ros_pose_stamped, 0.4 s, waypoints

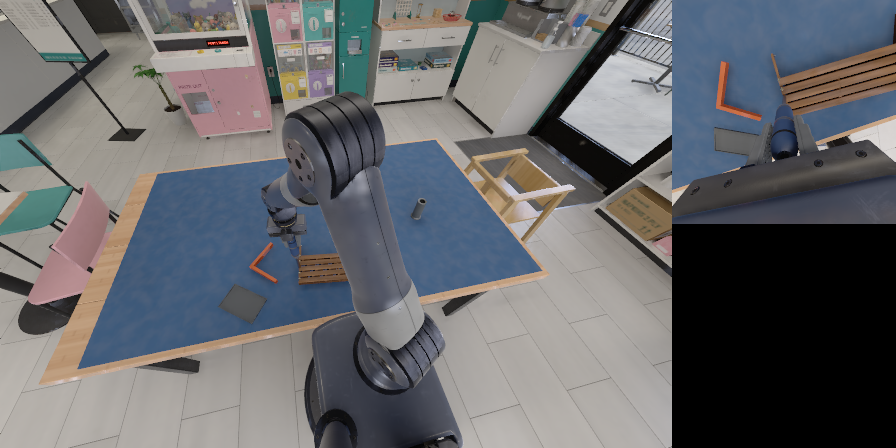R 431 199 202, 0 0 -100, -11 -99 0, 30. Base. Camera 13 139 835, 59 -12 -80, -20 -98 0
pose: {position: {x: 0.4310, y: 0.1987, z: 0.2016}, orientation: {x: 0.998, y: -0.055, z: -0.001, w: 0.001}}
gripper: {position: 0.0298}
base: {forward: 0.0000, left: 0.0000, turn_left: 0.000}

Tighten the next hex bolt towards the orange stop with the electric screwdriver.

pose: {position: {x: 0.4336, y: 0.2211, z: 0.2013}, orientation: {x: 0.997, y: -0.055, z: -0.005, w: 0.061}}
gripper: {position: 0.0000}
base: {forward: 0.0000, left: 0.0001, turn_left: 0.000}
